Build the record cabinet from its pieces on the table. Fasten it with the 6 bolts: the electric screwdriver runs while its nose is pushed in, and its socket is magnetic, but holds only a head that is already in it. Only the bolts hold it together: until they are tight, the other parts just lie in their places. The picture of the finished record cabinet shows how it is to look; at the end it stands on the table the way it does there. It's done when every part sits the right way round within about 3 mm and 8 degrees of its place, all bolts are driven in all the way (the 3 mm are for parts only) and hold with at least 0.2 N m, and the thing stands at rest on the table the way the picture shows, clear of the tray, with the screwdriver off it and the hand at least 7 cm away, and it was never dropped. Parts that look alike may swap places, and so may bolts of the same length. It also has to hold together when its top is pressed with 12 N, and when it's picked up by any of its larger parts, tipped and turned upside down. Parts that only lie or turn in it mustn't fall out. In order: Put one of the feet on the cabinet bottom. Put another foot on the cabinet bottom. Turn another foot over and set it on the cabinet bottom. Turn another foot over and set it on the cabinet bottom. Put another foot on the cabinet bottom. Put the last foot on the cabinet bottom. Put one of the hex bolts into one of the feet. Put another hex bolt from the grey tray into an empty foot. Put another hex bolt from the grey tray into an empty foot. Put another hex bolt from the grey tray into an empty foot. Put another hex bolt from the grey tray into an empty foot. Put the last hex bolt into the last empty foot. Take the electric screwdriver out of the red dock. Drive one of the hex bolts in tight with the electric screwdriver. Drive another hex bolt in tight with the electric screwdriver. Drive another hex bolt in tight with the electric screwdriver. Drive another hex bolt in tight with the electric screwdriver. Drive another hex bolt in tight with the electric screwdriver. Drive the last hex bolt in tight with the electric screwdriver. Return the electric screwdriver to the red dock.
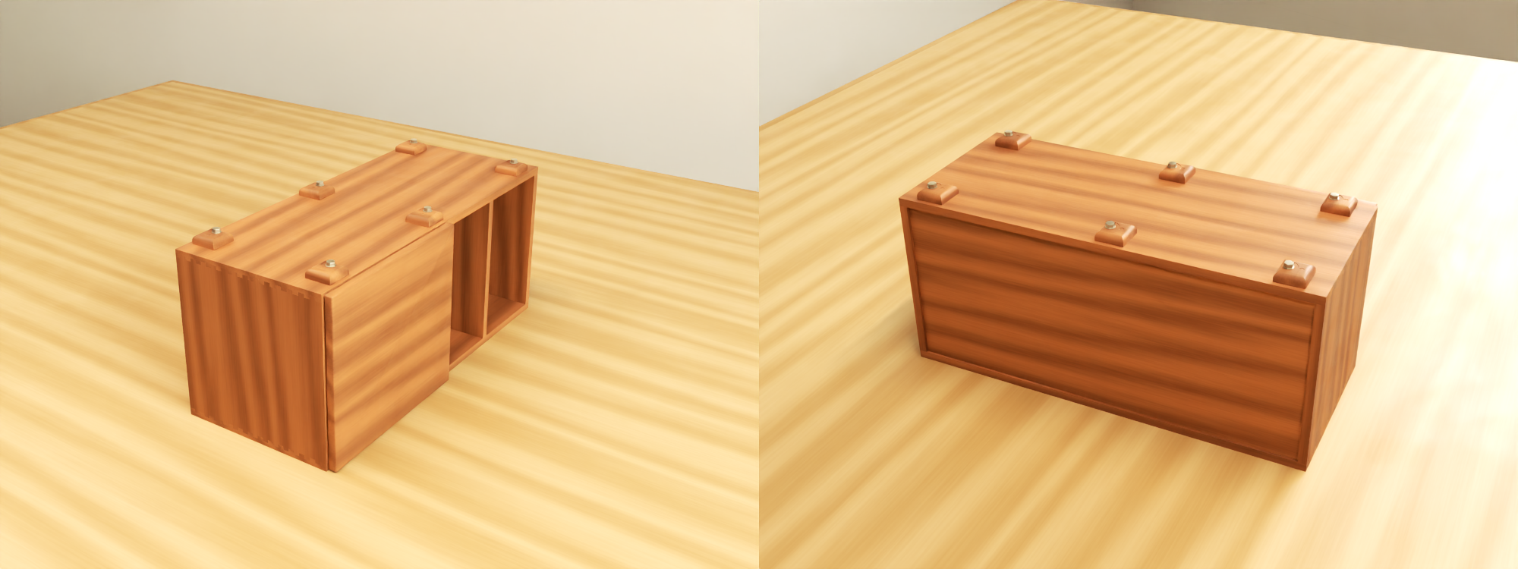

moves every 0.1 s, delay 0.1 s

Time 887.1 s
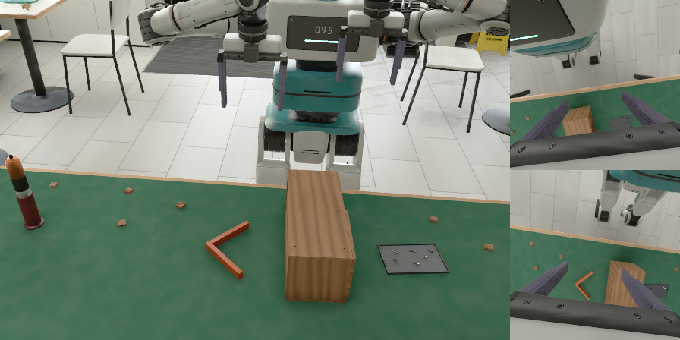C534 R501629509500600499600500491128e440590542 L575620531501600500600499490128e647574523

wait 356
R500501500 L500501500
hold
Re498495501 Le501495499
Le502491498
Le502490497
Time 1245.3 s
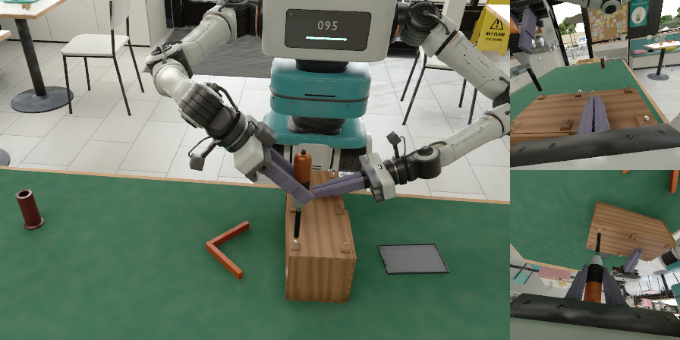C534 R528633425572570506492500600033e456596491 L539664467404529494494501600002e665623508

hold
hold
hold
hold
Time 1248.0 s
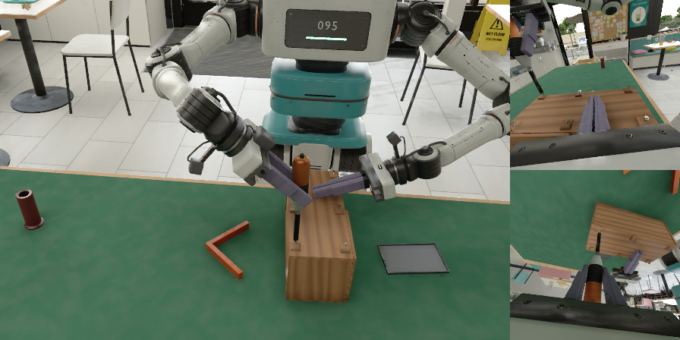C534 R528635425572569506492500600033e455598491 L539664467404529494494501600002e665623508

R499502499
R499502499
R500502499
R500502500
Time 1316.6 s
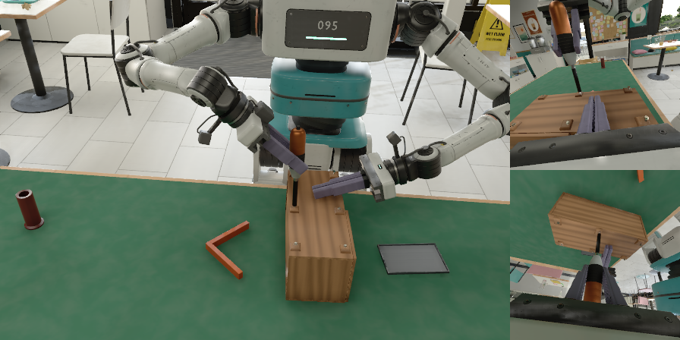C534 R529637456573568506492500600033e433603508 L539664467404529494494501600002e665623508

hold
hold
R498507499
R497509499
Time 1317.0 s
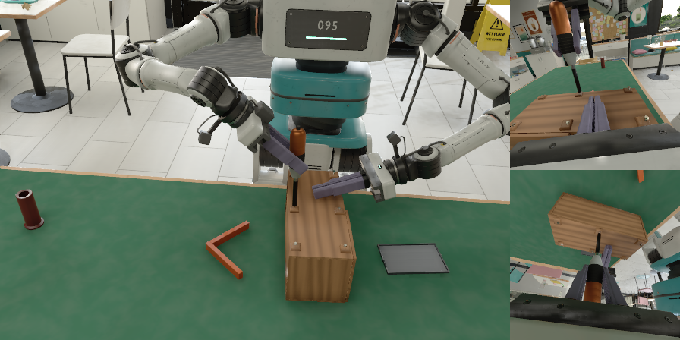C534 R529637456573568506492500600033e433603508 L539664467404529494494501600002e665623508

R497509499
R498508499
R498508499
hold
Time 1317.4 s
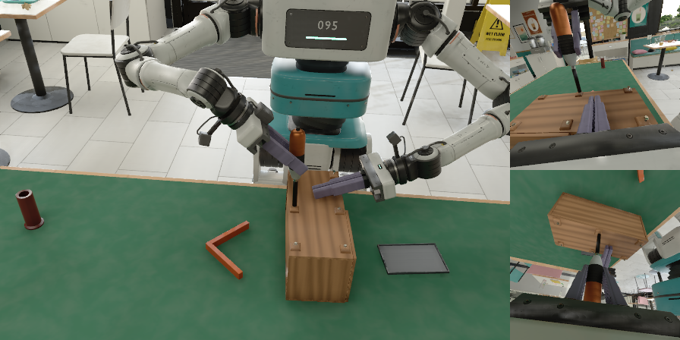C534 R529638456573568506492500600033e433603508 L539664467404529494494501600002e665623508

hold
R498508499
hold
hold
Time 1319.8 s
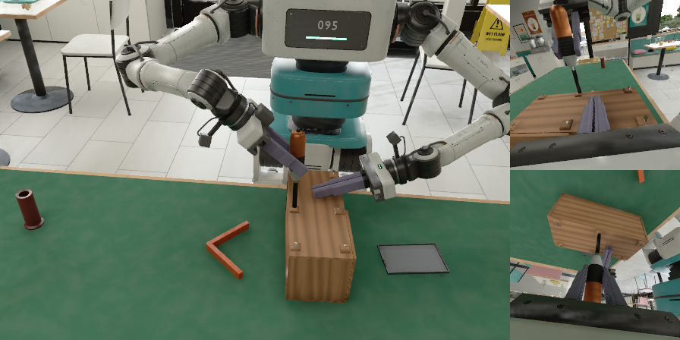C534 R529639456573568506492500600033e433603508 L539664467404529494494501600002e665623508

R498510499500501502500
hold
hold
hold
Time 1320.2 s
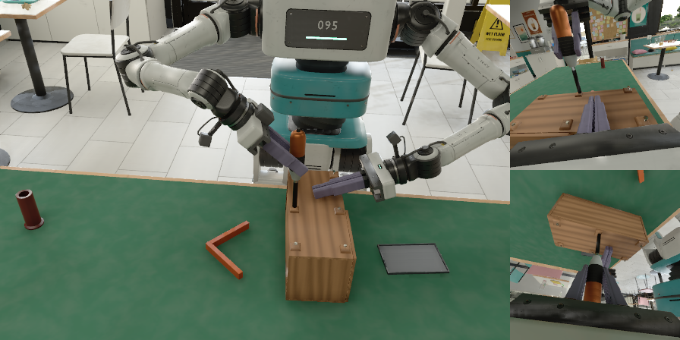C534 R529639456573568506492500600033e433603508 L539664467404529494494501600002e665623508

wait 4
R499509499
R500505499
R501500499
R501497499
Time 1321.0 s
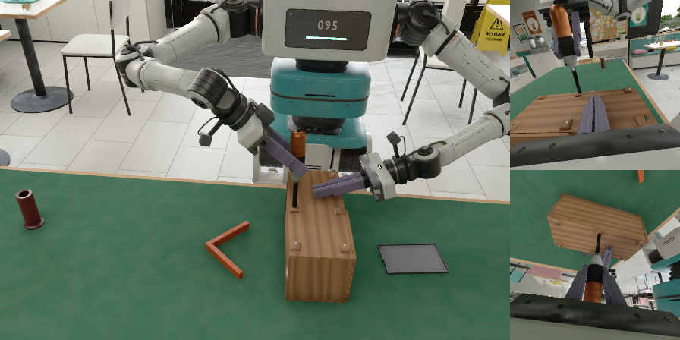C534 R529639456573568506492500600033e433603508 L539664467404529494494501600002e665623508

R501497499
R500495499
R500493499
R499493499
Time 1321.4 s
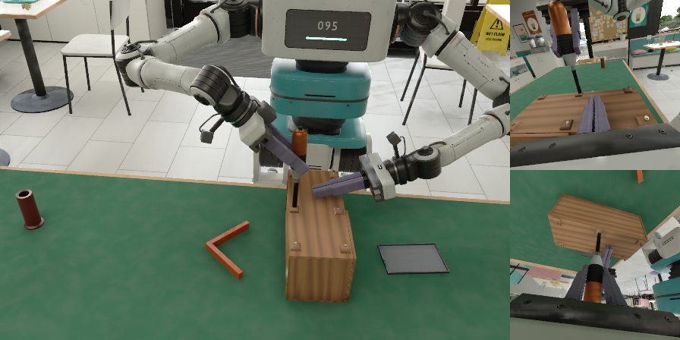C534 R529637456572569506492500600033e434602508 L539664467404529494494501600002e665623508

R499495500
R500492500
R501489502
R501486507
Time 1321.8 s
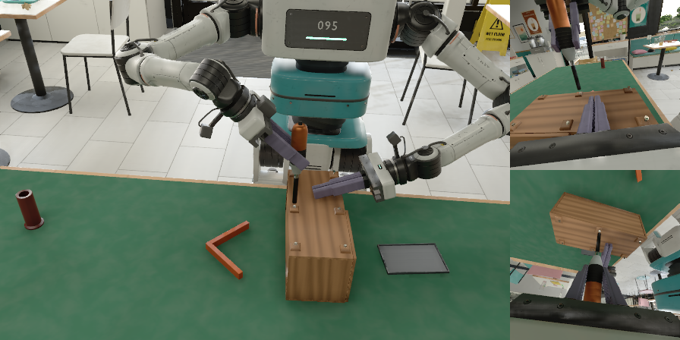C534 R529634456572569506492500600033e433601507 L539664467404529494494501600002e665623508

R501484515
R502485525
R503488534
R503492541
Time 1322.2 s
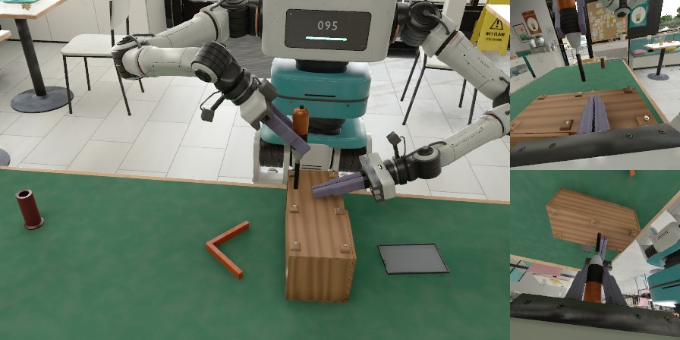C534 R530628463572570505492500600033e431598510 L539664467404529494494501600002e665623508

R502497544
R502503542
R502507537e487497520
R501510527
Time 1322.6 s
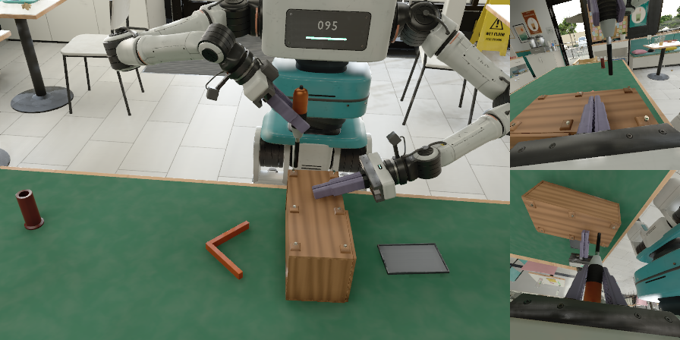C534 R531626481572570505493501600033e424597519 L539664467404529494494501600002e665623508

R500512518
R500512510
R500509504
R499508501
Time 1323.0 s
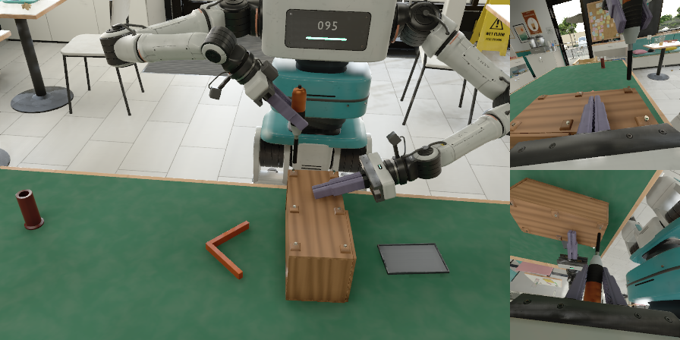C534 R531631491572569505492500600033e421597524 L539664467404529494494501600002e665623508

R499506500
hold
hold
hold
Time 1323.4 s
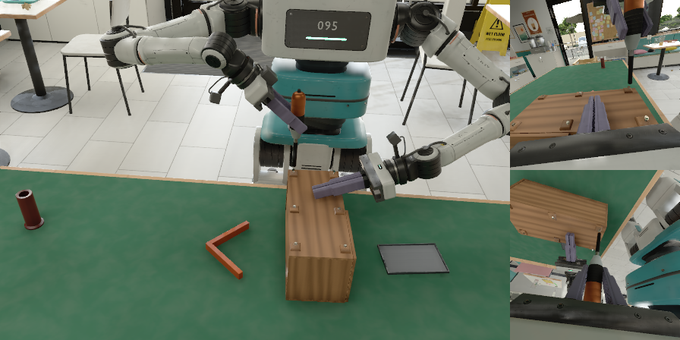C534 R531633491572569506492500600033e420598525 L539664467404529494494501600002e665623508

hold
hold
hold
hold
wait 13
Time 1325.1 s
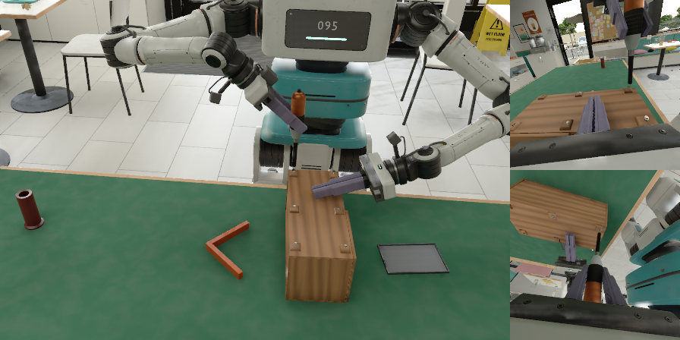C534 R531633491572569506492500600033e420598525 L539664467404529494494501600002e665623508

hold
hold
hold
hold
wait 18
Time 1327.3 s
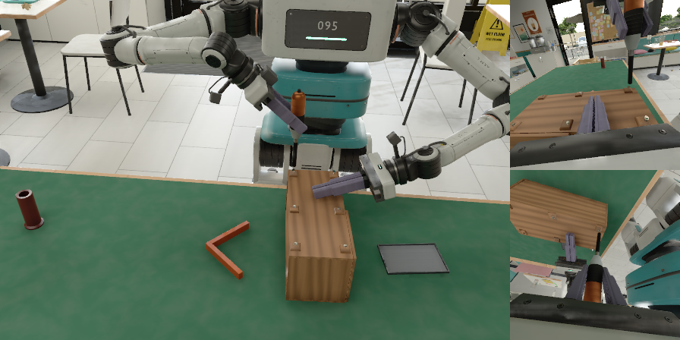C534 R531633491572569506492500600033e420598525 L539664467404529494494501600002e665623508

hold
hold
hold
hold
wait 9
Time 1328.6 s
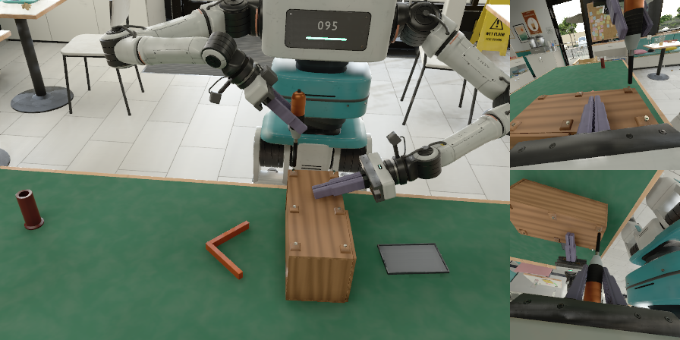C534 R531633491572569506492500600033e420598525 L539664467404529494494501600002e665623508

hold
hold
hold
hold
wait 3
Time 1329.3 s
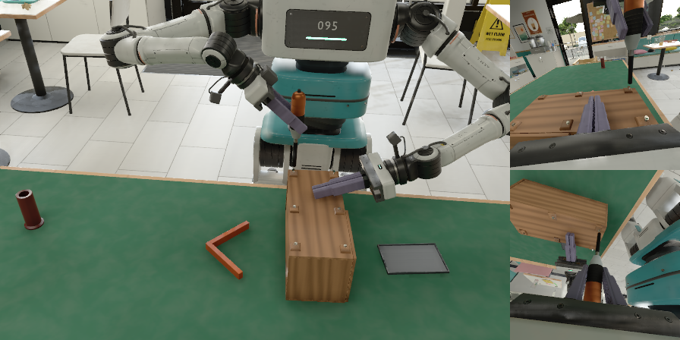C534 R531633491572569506492500600033e420598525 L539664467404529494494501600002e665623508

hold
hold
hold
hold
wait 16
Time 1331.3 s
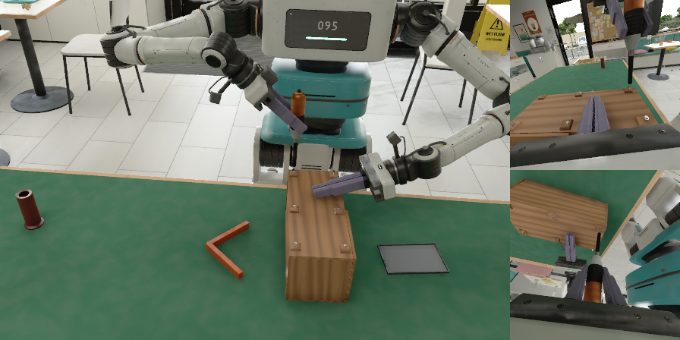C534 R531633491572569506492500600033e420598525 L539664467404529494494501600002e665623508

hold
hold
hold
hold
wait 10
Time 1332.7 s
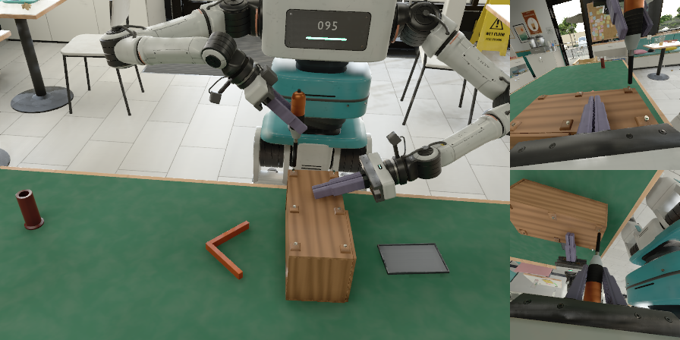C534 R531633491572569506492500600033e420598525 L539664467404529494494501600002e665623508

hold
hold
hold
hold
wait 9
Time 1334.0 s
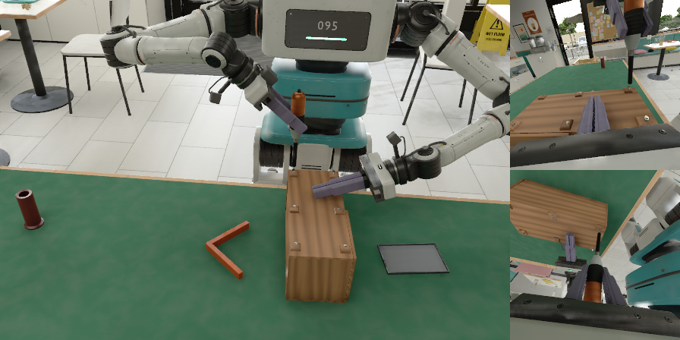C534 R531633491572569506492500600033e420598525 L539664467404529494494501600002e665623508

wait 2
R499501499
R499504498
R500505498
R500503499
R499502499
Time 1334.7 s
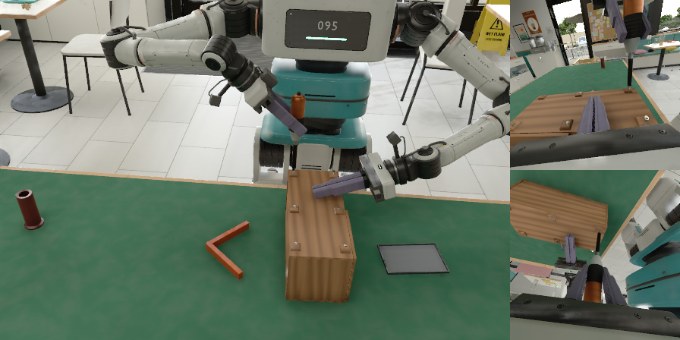C534 R531635491572569506492500600033e420599525 L539664467404529494494501600002e665623508

R499502499
hold
R500501499
R500502499
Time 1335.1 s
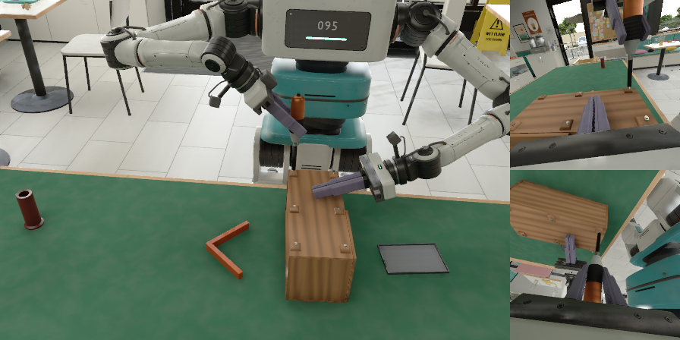C534 R531636491572569506492500600033e420599526 L539664467404529494494501600002e665623508

R500503499
R500504499
R500503499
R499504499
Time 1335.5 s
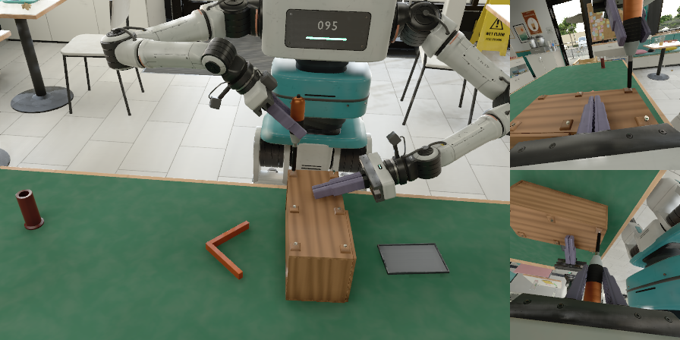C534 R531636491572569506492500600033e420599526 L539664467404529494494501600002e665623508

R499505498
R498505498
R498505499
R498506499
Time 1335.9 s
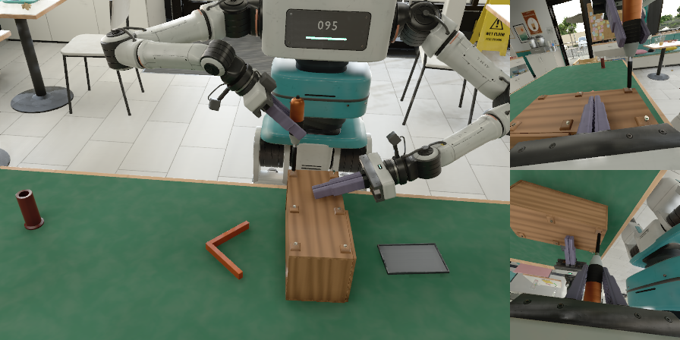C534 R531637491572569506492500600033e420600526 L539664467404529494494501600002e665623508

hold
hold
R498505499
R498506499
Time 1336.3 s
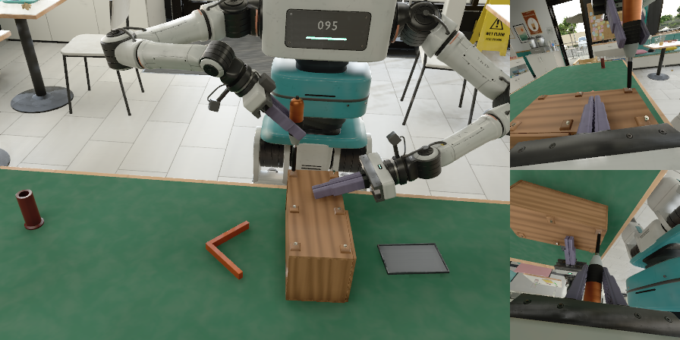C534 R531637491573568506492500600033e420600527 L539664467404529494494501600002e665623508

hold
hold
hold
hold
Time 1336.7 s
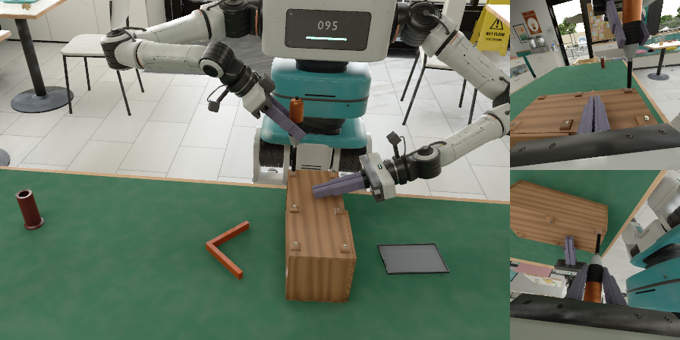C534 R530638491573568506492500600033e420600527 L539664467404529494494501600002e665623508

hold
hold
hold
R499506499
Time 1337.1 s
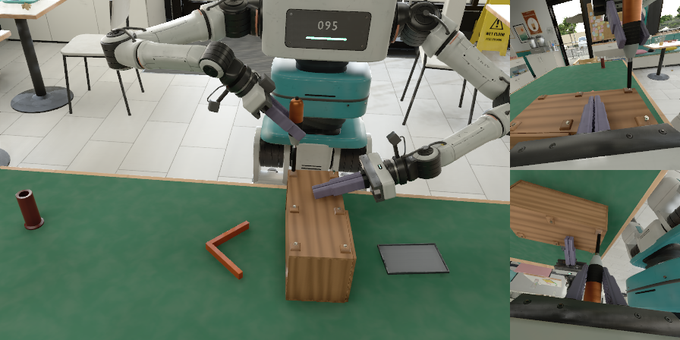C534 R530638491573568506492500600033e420600527 L539664467404529494494501600002e665623508

R498508499
R498510499
hold
R498510499
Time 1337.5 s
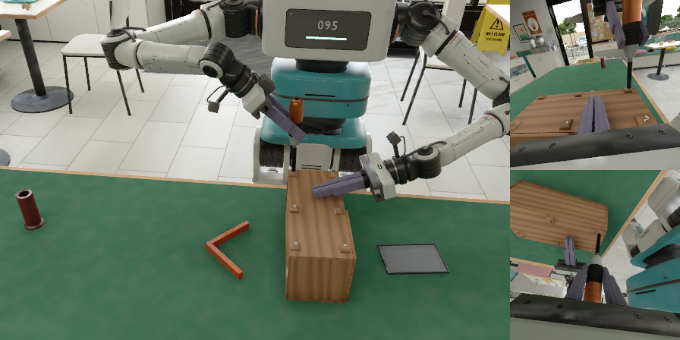C534 R530638491573568506492500600033e420600527 L539664467404529494494501600002e665623508

hold
R498510499
hold
R498510499
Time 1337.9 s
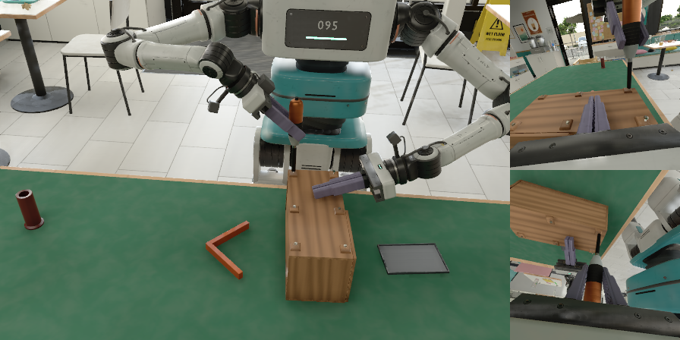C534 R530638491573568506492500600033e420600527 L539664467404529494494501600002e665623508

hold
R498510499
hold
hold
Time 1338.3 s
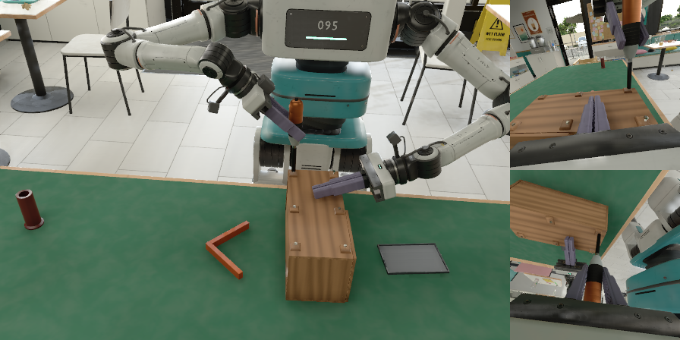C534 R530638491573568506492500600033e420600527 L539664467404529494494501600002e665623508

hold
R499510499
hold
R498510499
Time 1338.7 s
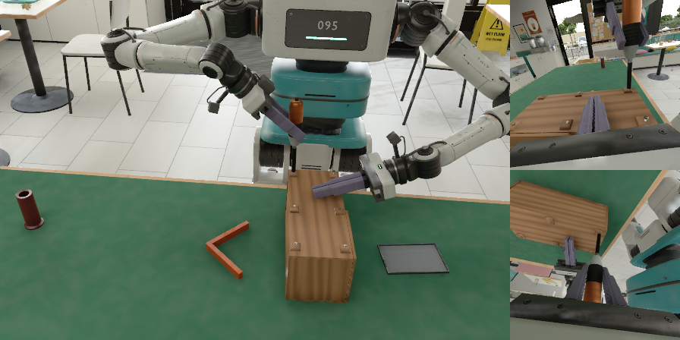C534 R530638491573568506492500600033e420600527 L539664467404529494494501600002e665623508

R498510499
hold
hold
R498511499
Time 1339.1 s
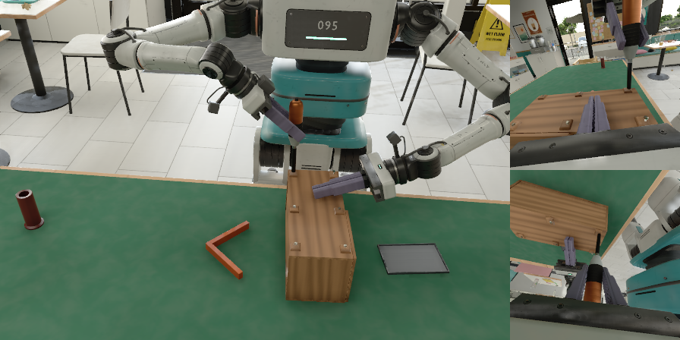C534 R530638491573568506492500600033e420600527 L539664467404529494494501600002e665623508

hold
hold
hold
hold
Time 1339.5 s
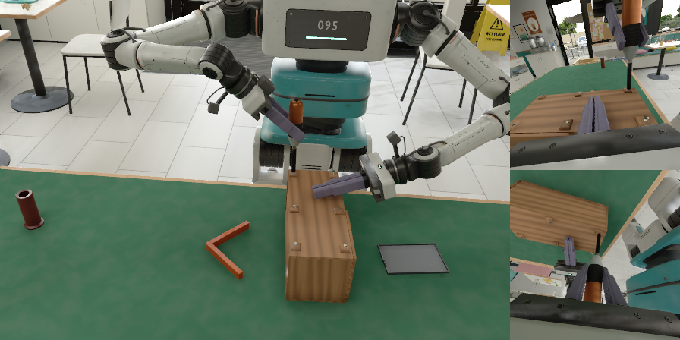C534 R530639491573568506492500600033e420600527 L539664467404529494494501600002e665623508

hold
hold
hold
hold
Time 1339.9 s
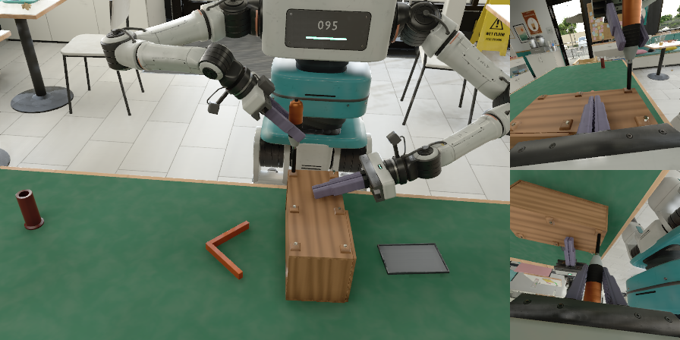C534 R530639491573568506492500600033e420601527 L539664467404529494494501600002e665623508

hold
hold
hold
R498511499
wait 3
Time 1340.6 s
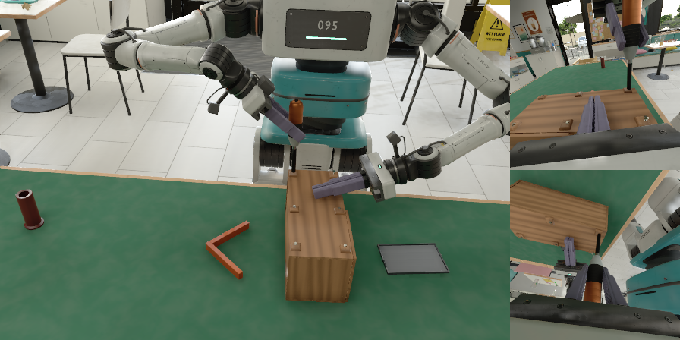C534 R530639491573568506492500600033e420601527 L539664467404529494494501600002e665623508

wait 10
R498510499
R500505499
R501500500
R501497500
R500496500
R500495499
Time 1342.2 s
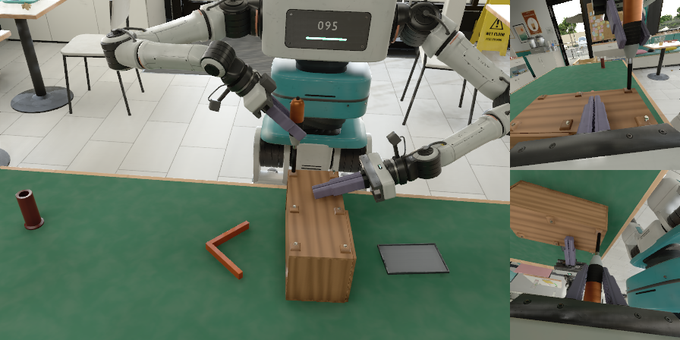C534 R531638491572569505492500600033e420600526 L539664467404529494494501600002e665623508

R500493499
R500494499
R500495499
R500492499
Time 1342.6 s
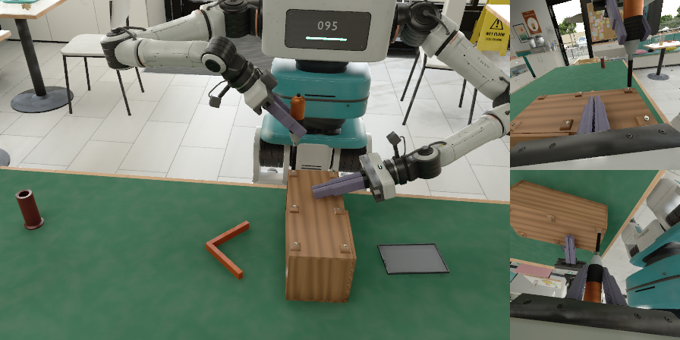C534 R531636491572570506492500600033e420599525 L539664467404529494494501600002e665623508

R502489499
R509486499
R518486498
R527488497
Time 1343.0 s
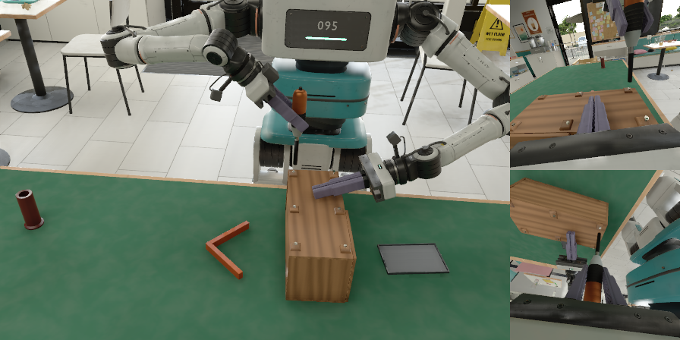C534 R533631491572569506492500600033e421598523 L539664467404529494494501600002e665623508

R534492497
R536497497
R535501497
R528505498
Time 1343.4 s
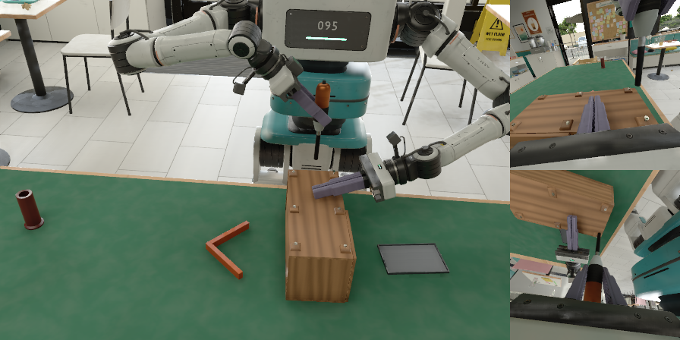C534 R546628490571570506492500600033e430597510 L539664467404529494494501600002e665623508

R519508498
R511509499
R505508499
R501507499
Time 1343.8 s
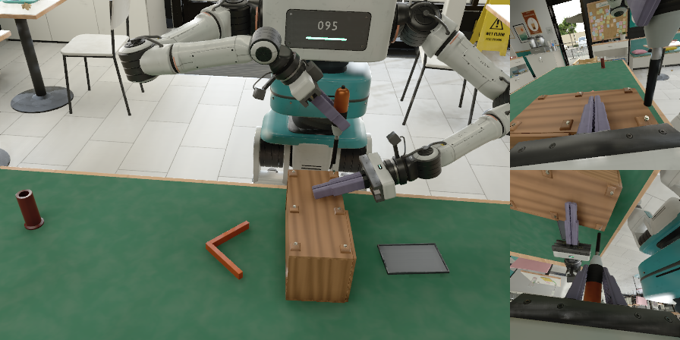C534 R556631490572570506492500600033e437598503 L539664467404529494494501600002e665623508

R500506500
hold
hold
hold
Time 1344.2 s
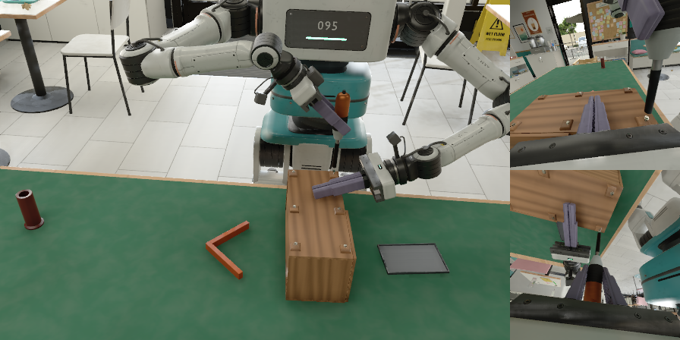C534 R556633490572569506492500600033e437599503 L539664467404529494494501600002e665623508

hold
hold
hold
R500500499
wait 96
R500500499
R500503499
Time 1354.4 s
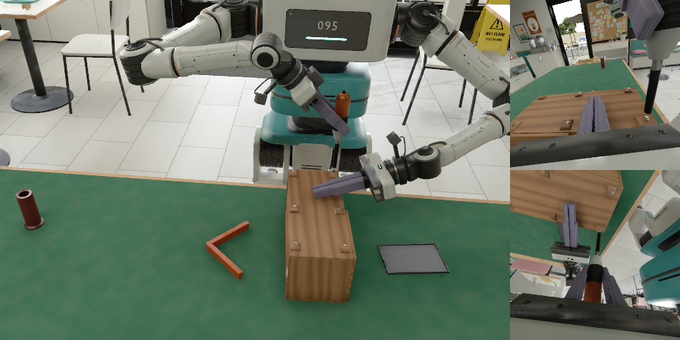C534 R556633490572570506492500600033e437599503 L539664467404529494494501600002e665623508

R500506499
R500505499
R500503499
hold
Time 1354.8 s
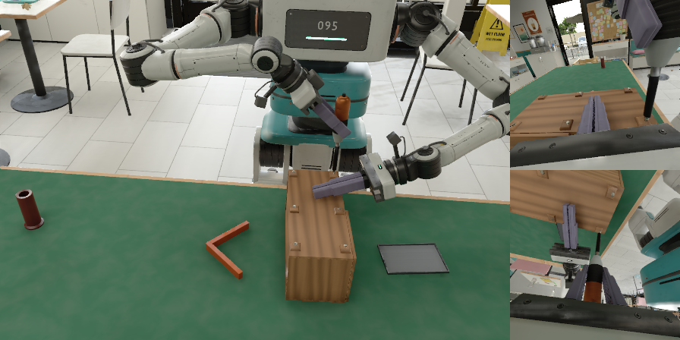C534 R556635490572569506492500600033e437600503 L539664467404529494494501600002e665623508

R500501499
R500501499
R500502500
R499502500
